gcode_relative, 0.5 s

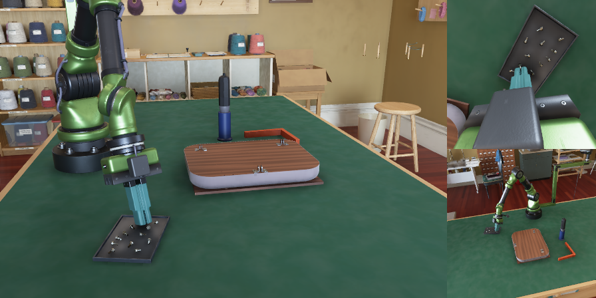R 157 -387 19, 15 -29 -95, -89 -45 0, 2. Camera 200 -1078 375, 15 94 -32, 99 -16 -1

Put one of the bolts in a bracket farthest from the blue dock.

G91 G1 X14.4 Y7.3 Z35.7 A0.0 B-0.1 C8.6 S3.3
